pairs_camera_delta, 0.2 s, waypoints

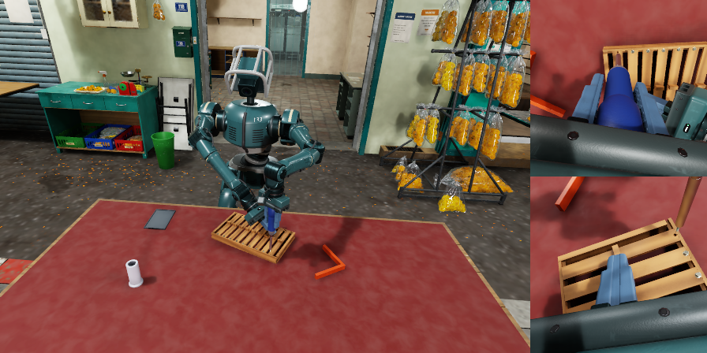R 31 227 1283, 63 76 -13, -59 36 -73, 0. L 25 167 1148, -4 89 46, -72 -35 60, 35. Base. Camera 1625, 3 -88 -47

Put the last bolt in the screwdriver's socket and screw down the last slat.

R: position x=+1 y=+5 z=+1 rotation rx=+0.0 ry=+0.3 rz=-0.1 | L: position x=-1 y=+3 z=+1 rotation rx=-0.2 ry=+0.0 rz=+0.0 grip=-35
